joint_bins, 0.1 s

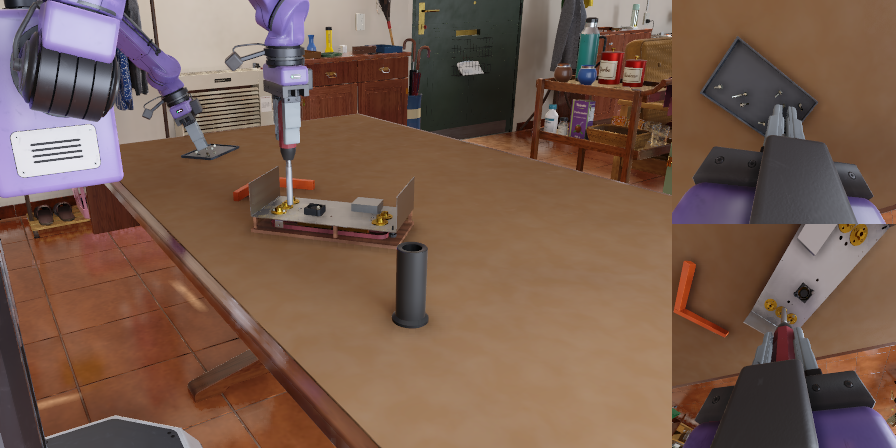R joints 162 -5 23 114 13 -56 42, 427 -94 929, 0 1 -100, -4 -100 -1, 28. L joints 165 53 -31 105 -18 -29 -46, 440 511 793, 35 -15 -93, -38 -92 0, 7. Torso joints 657. Base. Camera -7 -1072 1155, 45 82 -35, 88 -48 -2

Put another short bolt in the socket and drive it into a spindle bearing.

128 128 128 128 128 128 128 0 128 128 128 128 128 128 128 23 128 128 128 128
